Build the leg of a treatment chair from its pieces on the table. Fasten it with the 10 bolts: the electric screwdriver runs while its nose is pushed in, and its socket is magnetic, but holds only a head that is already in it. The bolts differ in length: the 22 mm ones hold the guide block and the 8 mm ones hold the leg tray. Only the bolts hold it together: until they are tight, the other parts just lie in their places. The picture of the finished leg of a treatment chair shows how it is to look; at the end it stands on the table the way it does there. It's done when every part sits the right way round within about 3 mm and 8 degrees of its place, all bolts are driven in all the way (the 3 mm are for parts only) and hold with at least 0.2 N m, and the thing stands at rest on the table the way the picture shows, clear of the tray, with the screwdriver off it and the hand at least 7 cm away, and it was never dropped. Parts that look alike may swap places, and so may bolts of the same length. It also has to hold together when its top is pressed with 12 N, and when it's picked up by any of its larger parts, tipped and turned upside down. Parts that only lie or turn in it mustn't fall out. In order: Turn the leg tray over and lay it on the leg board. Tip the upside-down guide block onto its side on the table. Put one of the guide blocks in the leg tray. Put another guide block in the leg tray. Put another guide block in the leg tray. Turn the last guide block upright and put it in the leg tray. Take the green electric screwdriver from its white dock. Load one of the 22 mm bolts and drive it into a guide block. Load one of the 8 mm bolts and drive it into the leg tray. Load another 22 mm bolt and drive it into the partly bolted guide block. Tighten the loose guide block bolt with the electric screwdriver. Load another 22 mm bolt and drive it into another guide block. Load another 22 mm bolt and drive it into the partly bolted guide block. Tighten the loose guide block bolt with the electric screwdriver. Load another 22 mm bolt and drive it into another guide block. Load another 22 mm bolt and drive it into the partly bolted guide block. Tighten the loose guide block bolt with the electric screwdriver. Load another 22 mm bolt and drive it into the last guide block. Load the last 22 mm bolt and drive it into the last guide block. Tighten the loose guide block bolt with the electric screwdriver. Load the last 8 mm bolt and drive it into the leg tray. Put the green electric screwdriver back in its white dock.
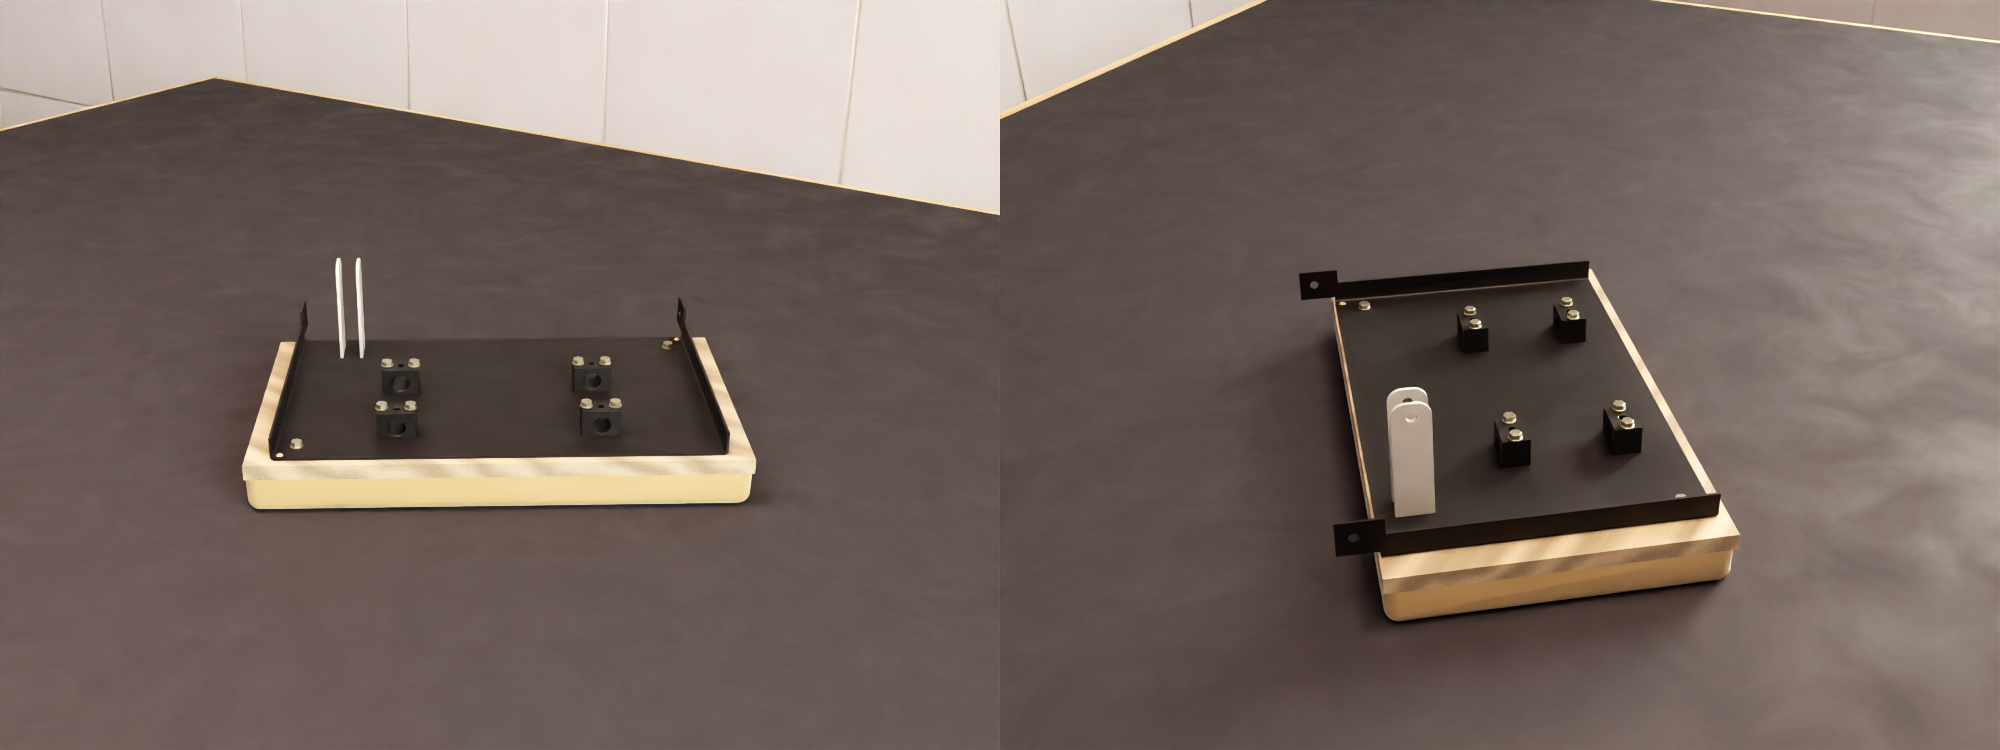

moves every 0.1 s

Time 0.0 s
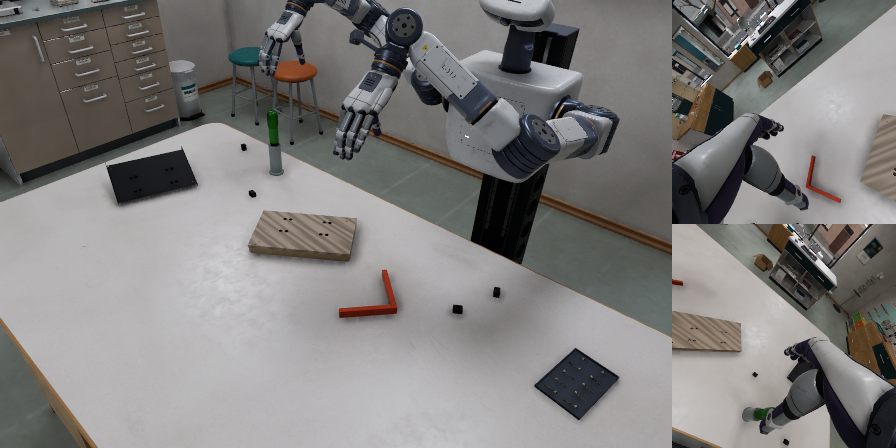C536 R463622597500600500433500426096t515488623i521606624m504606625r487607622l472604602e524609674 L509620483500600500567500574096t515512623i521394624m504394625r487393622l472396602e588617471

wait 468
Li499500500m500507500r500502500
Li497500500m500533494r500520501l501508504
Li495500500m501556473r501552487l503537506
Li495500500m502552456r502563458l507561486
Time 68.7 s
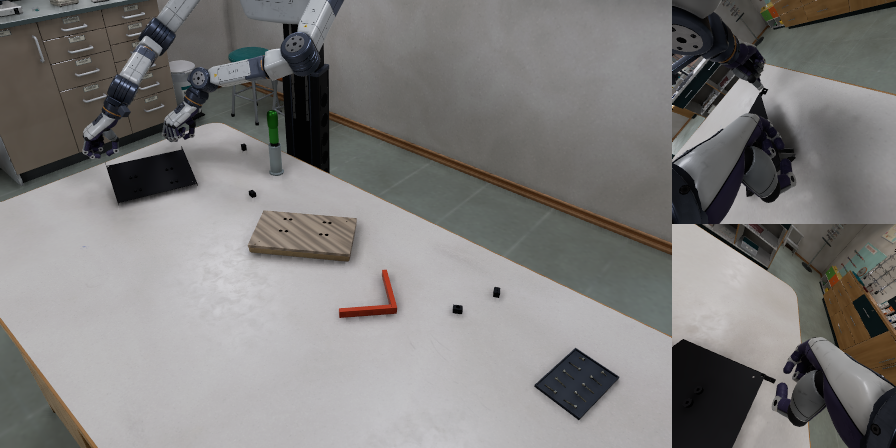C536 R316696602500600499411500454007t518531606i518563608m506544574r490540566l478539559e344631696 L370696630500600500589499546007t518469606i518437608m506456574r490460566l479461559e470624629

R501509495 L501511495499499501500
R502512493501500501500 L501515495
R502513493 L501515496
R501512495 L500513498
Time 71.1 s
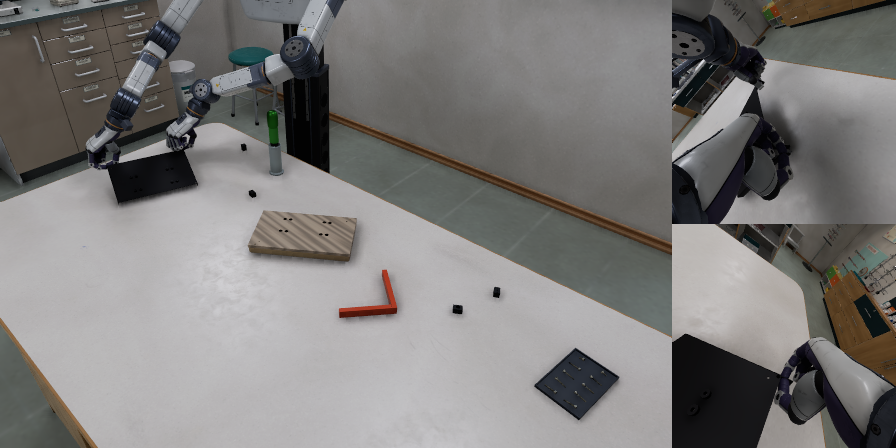C536 R317705599499600500411500454000t518538605i519551607m506544569r490540562l479539556e350632690 L370704627499600499588501547000t518461605i519448607m506456569r490460561l479461555e470628632

Ri503487491m500500497r500500497l500500498 Lt502488493m500500497r500500497l500500498
Rm500500497r500500497l500500498 Li503513491m500500497r500500497l500500498
Rm500500497l500500498 Lm500500497l500499498
Rm500500497r500501497l500501498 Lm500500497r500499498l500499498
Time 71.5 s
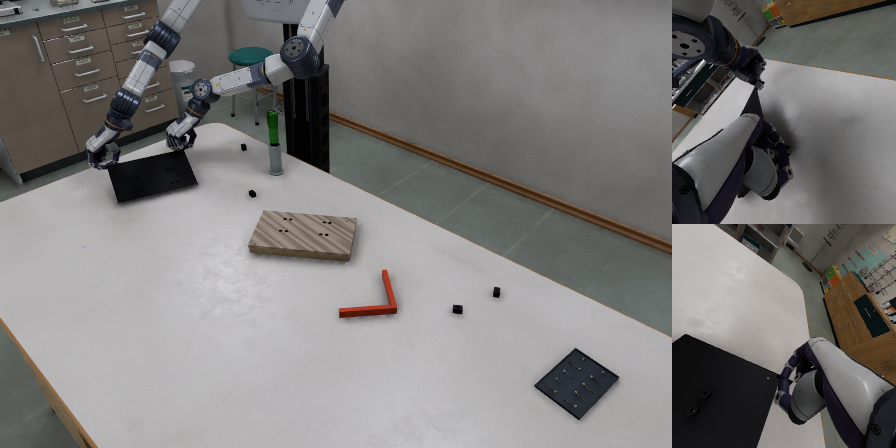C536 R317704599499600500411500454000t518538605i519551607m507544566r491540559l479539553e350632690 L370704627499600499588501547000t518461605i519448608m506456566r491460558l479460553e470627632

Rm500500497 Lm500500497
Rm500501498l500501499 Lm500499498r499499499l500499499
Rm500501498r499501499l500501499 Lm500499498r499499499l500499499
hold
Rr499501499l500501499 Lr500499499
Rr500502499 Li503513490r500498499
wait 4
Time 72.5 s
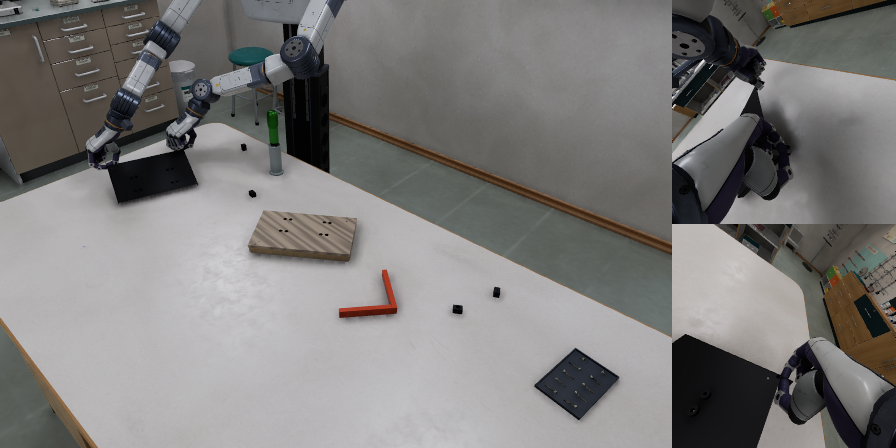C536 R317704599499600500411499454000t518538605i519551607m507545562r490543556l478542551e350632690 L370704627499600499588501547000t518461605i519448607m507455563r490457556l478458551e470628632

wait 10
L501499500
R502495498499500499500 L501495498500500499500
R503488495 L503489495499500499500e501492492
R505479492498500499500 L505481491498500499500
R508473488497499498500e492493500 L507474488497500498500
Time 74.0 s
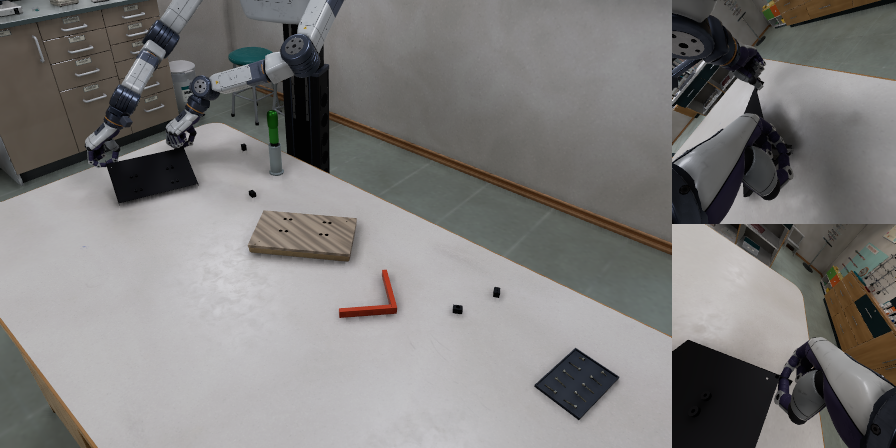C536 R318701598500600499412500453000t518538606i519551607m507545562r490543556l478542551e349631690 L371700626500600498588501547000t518461605i519448607m507455563r490457556l478458551e471625629

R509470485496500498500 L509472485496500498500
R510471482496500497500 L509472482496500498500
R511473481496500497500 L510474480496500498500
R512474479496500497500 L512475478496500497500
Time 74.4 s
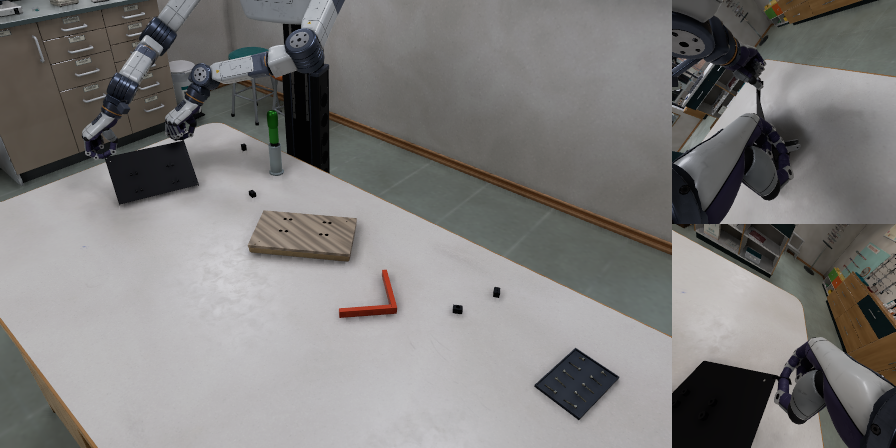C536 R322690591503600493412500453000t518539606i519551607m507545562r490543556l478542551e347628689 L374689619503600493588501547000t518461605i519449607m507455563r490457556l478458551e475620624

R513476478496500498500 L513478477496500497500
R513479476496500498500 L513480476496500497500e510482487
R513481475496500498500 L513482474496500498500
R514482473496500498500 L514484473496500498500
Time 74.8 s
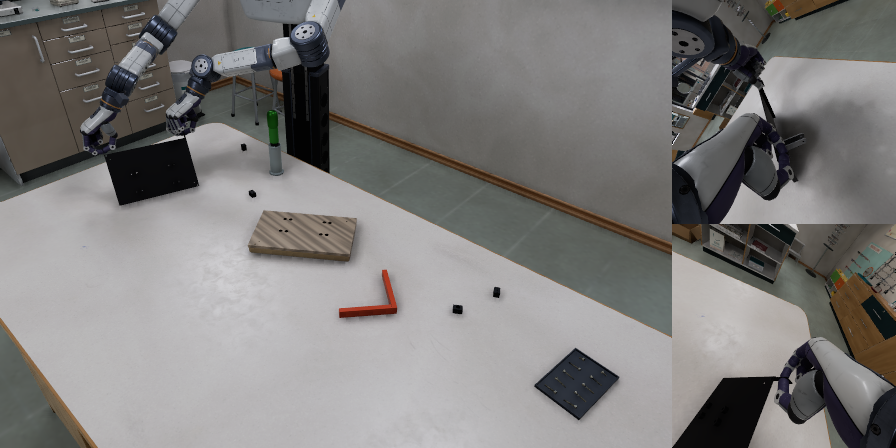C536 R327682581506599488412500453000t518539606i519551607m507545562r490543556l478542551e350625682 L379681609506599488588500547000t518461605i519449607m507455563r490457556l478458551e479613619

R515485472496500498500 L515487473496500498500
R516487472496500498500 L515488473496500498500
R514487475497500498500 L513487476497500498500i503513491
R511484480497500498500 L511483480497500498500
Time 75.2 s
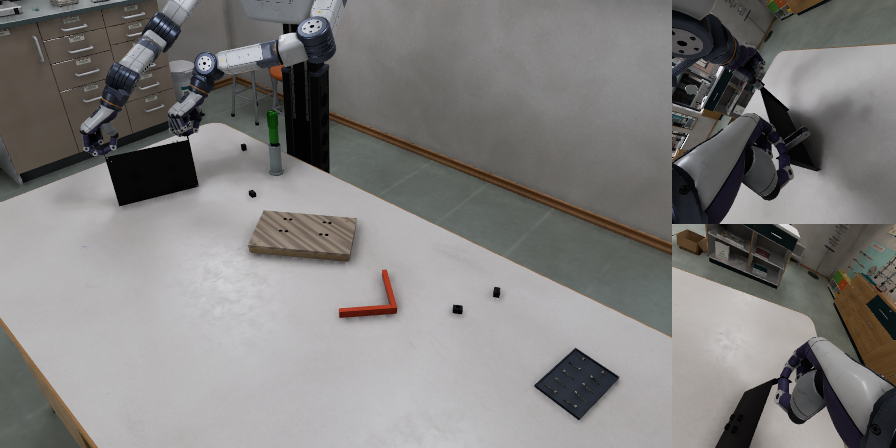C536 R332677572508598484412500453000t518539606i519551607m507545562r490543556l478542551e356620674 L384677600508598483588501547000t518461605i519449607m507455563r490457556l478458551e484609616

R506476488 L507476487e506483491
R502470495 L503471495t501487492
R500471499 L500472500
R500477501 L500478501
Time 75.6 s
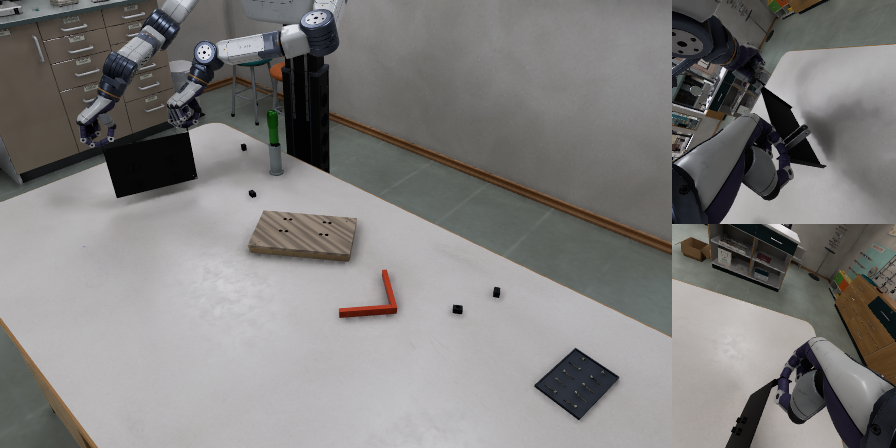C536 R334668567510598482412500453000t518539606i519551607m507545562r490543556l478542551e356618672 L387668595509598481588501547000t518461605i519449607m507455563r490457556l478458551e486603613

R500487501 L501488500
L501495500
hold
hold
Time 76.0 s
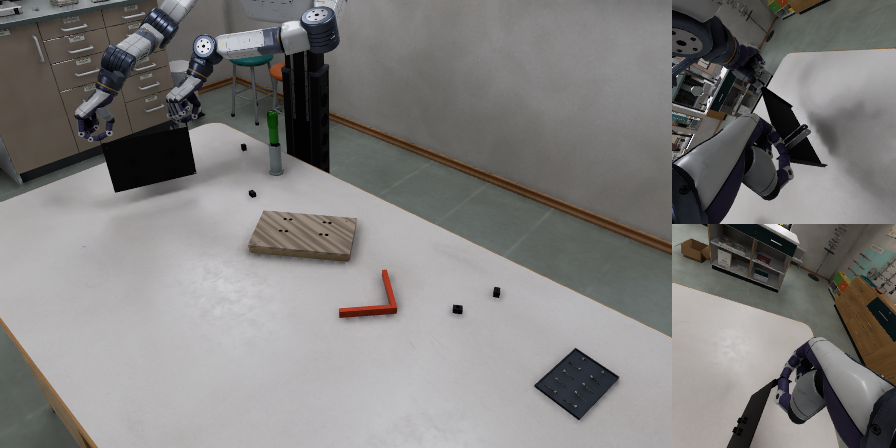C536 R334664567510598482412500453000t518539606i519551607m507545562r490543556l478542551e355617672 L387664595509598481588501547000t518461605i519449607m507455563r490457556l478458551e486602612

hold
hold
hold
hold
